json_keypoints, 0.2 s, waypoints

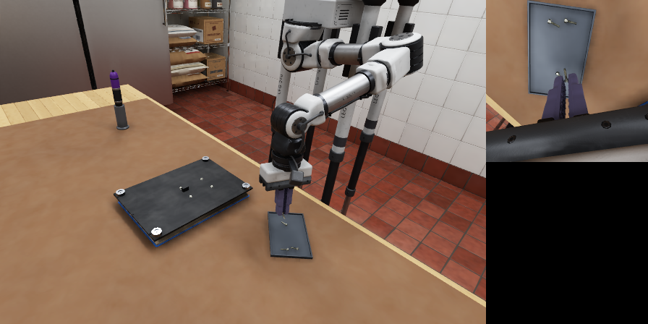R 645 319 64, 3 10 -99, 92 -40 -1, 6. Base. Camera 1101 641 529, -59 -61 -52, -74 67 6
{"arm": {"points": [641.3, 307.0, 183.6, 633.2, 324.2, 64.4, 657.3, 313.8, 64.2]}, "base": [0.0, 0.0, 0.000]}

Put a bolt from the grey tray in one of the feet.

{"arm": {"points": [653.3, 309.3, 201.5, 630.9, 297.6, 83.6, 654.7, 289.2, 82.6]}}
